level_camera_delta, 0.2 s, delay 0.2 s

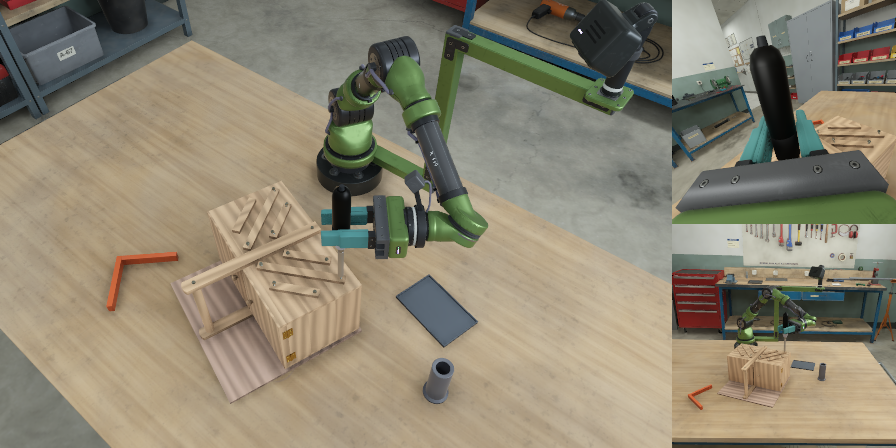R -14 667 567, -100 0 -1, -1 1 100, 34. Camera 1745, 0 76 65, 100 0 0

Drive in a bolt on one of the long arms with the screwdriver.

R502502500500499500466
